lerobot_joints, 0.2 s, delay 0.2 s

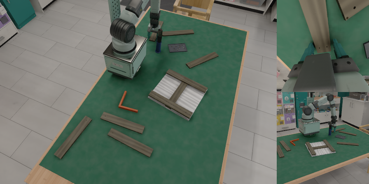R joints -80 57 5 110 -17 13 4, 50 400 17, 0 0 -100, 100 8 0, 66. Camera 463 -848 1108, -23 51 -83, 91 41 0
{"j1.pos": -79.5, "j2.pos": 57.1, "j3.pos": 4.5, "j4.pos": 110.5, "j5.pos": -17.2, "j6.pos": 13.1, "j7.pos": 4.2, "grip.pos": 70}

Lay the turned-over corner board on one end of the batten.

{"j1.pos": -79.5, "j2.pos": 58.5, "j3.pos": 5.7, "j4.pos": 105.0, "j5.pos": -16.7, "j6.pos": 17.3, "j7.pos": 4.0, "grip.pos": 70}
